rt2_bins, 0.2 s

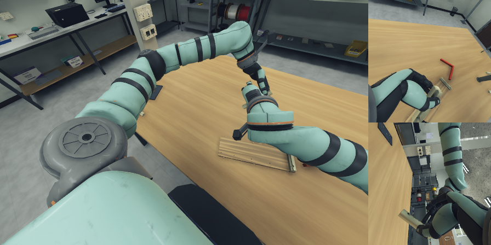R 495 104 271, 70 -6 -71, 49 77 41, 38, tips 13 14 104, 18 65 105, 4 64 105. L 547 81 265, -54 -71 -45, -74 14 66, 15, tips 13 -25 104, 18 -53 105, 4 -53 105. Base. Head 41 48. Camera 123 53 589, 40 44 -81, 65 -76 -9

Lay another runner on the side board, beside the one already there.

0 128 128 128 128 128 128 136 128 128 128 128 128 128 128 128 128 128 128 128 128 128 128 254 128 128 128 128 128 128 128 128 128 128 128 128 128 128
